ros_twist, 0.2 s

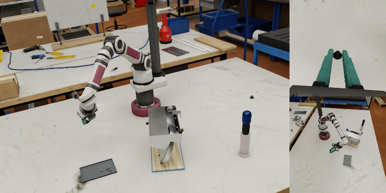R 172 -360 135, -65 -4 -76, -29 94 20, 21. Camera 1382 -471 818, -85 29 -45, 37 92 -10

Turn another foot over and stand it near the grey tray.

twist: {linear: {x: 0.038, y: 0.014, z: 0.051}, angular: {x: 0.33, y: -0.65, z: 0.11}}
gripper: {position: 0.000}
